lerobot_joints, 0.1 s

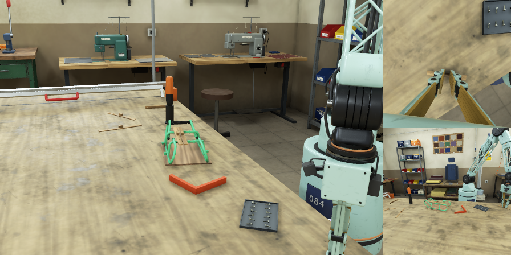R joints -27 31 135 -1 14 94, 504 236 31, -1 -1 -100, -92 -39 1, 16. Torso joints 9. Base. Camera 1216 564 547, -64 -71 -30, -74 67 1
{"j1.pos": -26.5, "j2.pos": 30.7, "j3.pos": 135.1, "j4.pos": -0.7, "j5.pos": 14.1, "j6.pos": 94.3, "grip.pos": 9, "t1.pos": 9.5, "forward.pos": 0.0, "left.pos": 0.0, "turn_left.pos": 0.0}

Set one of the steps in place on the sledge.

{"j1.pos": -26.4, "j2.pos": 30.2, "j3.pos": 135.1, "j4.pos": -0.7, "j5.pos": 14.6, "j6.pos": 94.2, "grip.pos": 5, "t1.pos": 9.5, "forward.pos": 0.0, "left.pos": 0.0, "turn_left.pos": 0.0}
